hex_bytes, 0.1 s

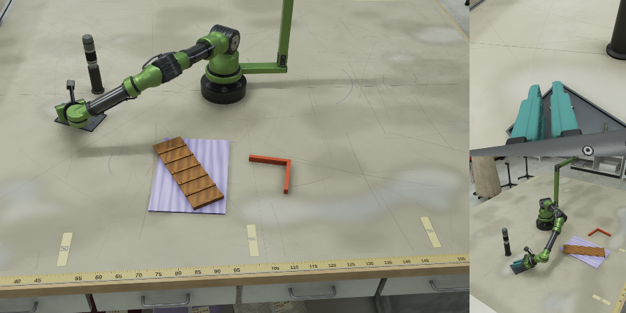R -548 1043 1351, -42 44 79, 88 0 47, 14. Camera 1079, 2 68 73, 100 -2 0

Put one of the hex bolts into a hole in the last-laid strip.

7EF800808800800800DAD
